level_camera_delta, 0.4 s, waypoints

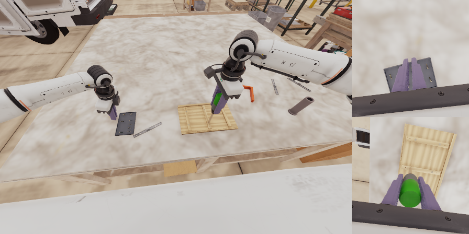R 178 409 336, -1 100 1, -14 -1 99, 38. L -327 510 354, -24 97 1, 1 -1 100, 8. Base. Camera 564, 0 82 57, 100 0 0

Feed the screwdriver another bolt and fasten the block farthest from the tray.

R500504499499500500490 L500500500500500500501 B500500500
